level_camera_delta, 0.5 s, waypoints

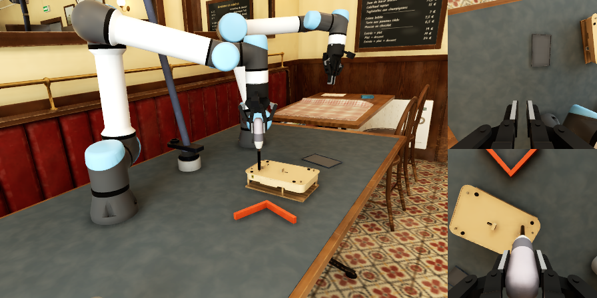R 104 265 1028, 0 100 -1, -98 0 19, 33. L 485 165 1425, -16 97 -20, -79 -25 -56, 11. Camera 1257, -2 32 95, 100 6 0

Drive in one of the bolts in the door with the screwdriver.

R500506500501500500490 L500500500
